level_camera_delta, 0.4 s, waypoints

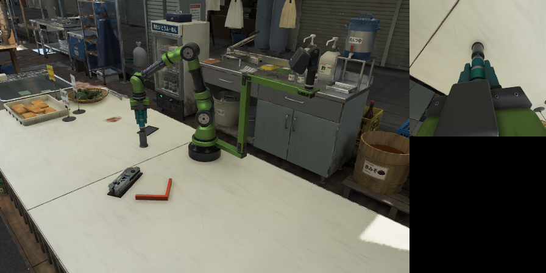R -325 637 1451, 0 100 0, -97 0 -24, 31. Camera 785, 0 45 89, 100 -1 0

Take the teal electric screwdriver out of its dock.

R499450501500500500469
